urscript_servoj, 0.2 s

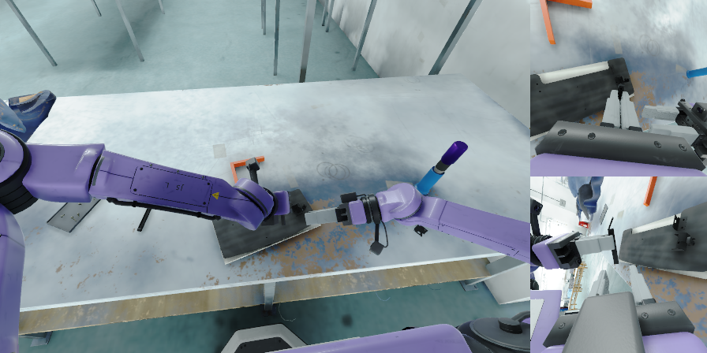R joints 30 88 122 126 140 41 132, 391 -167 147, 18 90 -39, 48 -43 -76, 39. L joints 108 16 65 117 -108 -56 -55, 438 -94 153, 44 -41 -80, -23 -91 34, 6. Torso joints 726. Base. Camera 125 -10 675, 61 -8 -78, -14 -99 0
servoj([0.5290, 1.5347, 2.1310, 2.1957, 2.4438, 0.7166, 2.3064]) # right
rq_move(148) # right
servoj([1.8786, 0.2775, 1.1426, 2.0361, -1.8791, -0.9804, -0.9667]) # left
rq_move(239) # left
set_torso([0.726])
set_base([0.000, 0.000, 0.0000])

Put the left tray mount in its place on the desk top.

servoj([0.5708, 1.5507, 2.1461, 2.0743, 2.2576, 1.0130, 2.1129]) # right
servoj([1.8977, 0.2877, 1.1178, 1.9948, -1.6580, -0.9072, -1.4187]) # left
rq_move(255) # left
set_torso([0.727])
set_base([0.000, 0.000, -0.0002])
